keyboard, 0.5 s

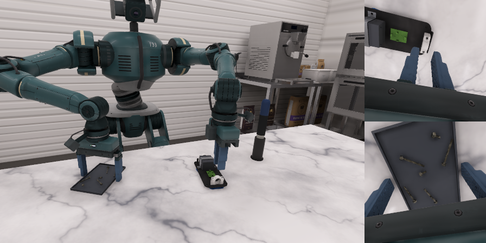R -237 360 558, 1 100 0, -98 1 20, 107. L 118 291 530, 0 100 -1, 19 -1 -98, 21. Base. Camera 373, 1 31 95, 100 -4 0

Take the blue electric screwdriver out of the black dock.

R> r9 z2
